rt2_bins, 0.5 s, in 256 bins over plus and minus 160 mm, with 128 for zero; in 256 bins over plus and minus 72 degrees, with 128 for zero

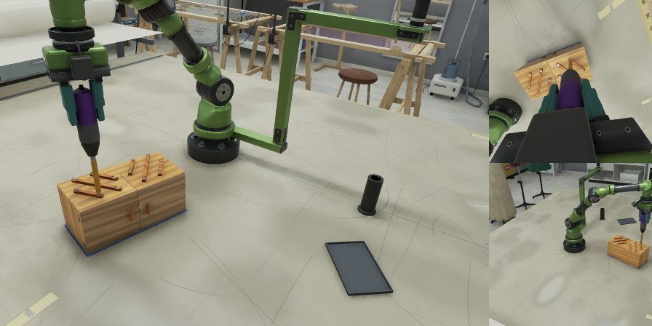R 481 46 1061, 1 2 -100, 90 -43 0, 37. Camera 879 607 1348, -75 -42 -51, -52 85 6

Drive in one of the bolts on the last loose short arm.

0 127 128 126 128 128 157 182
